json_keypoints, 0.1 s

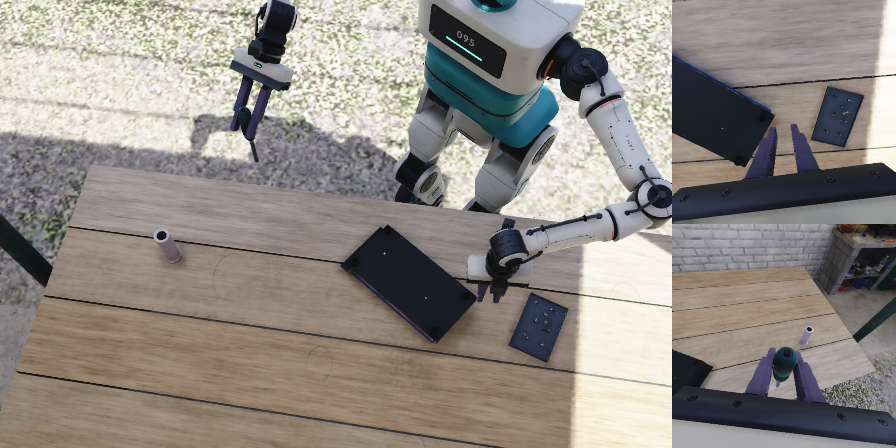R 598 -253 338, 69 15 -70, 21 -98 -1, 31. L 450 363 117, 0 0 -100, -62 79 0, 25. Base. Camera 1079 566 1661, -30 -34 -89, -69 72 -4
{"right": {"points": [514.5, -271.6, 423.0, 592.4, -228.7, 338.6, 602.9, -278.2, 338.4]}, "left": {"points": [449.8, 362.6, 236.6, 436.3, 380.4, 116.6, 464.1, 345.1, 116.7]}, "base": [0.0, 0.0, 0.000]}

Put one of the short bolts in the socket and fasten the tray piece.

{"right": {"points": [510.2, -277.6, 424.0, 589.8, -240.9, 339.6, 597.6, -280.7, 339.4]}, "left": {"points": [454.7, 356.8, 237.6, 441.4, 374.7, 117.6, 468.9, 339.2, 117.7]}, "base": [0.0, 0.0, 0.106]}
